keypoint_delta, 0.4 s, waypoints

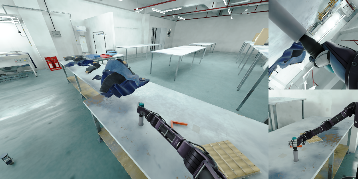R 57 486 580, 9 2 100, -99 7 8, 0, tips 15 38 101, 17 44 103, 4 39 101, -9 40 100, -23 52 92. Base. Head 0 30. Camera 652, 0 50 87, 100 0 0

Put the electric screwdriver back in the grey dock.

R500508500499496500499496500t506519490i498479488m500500500l500499500 B500500500
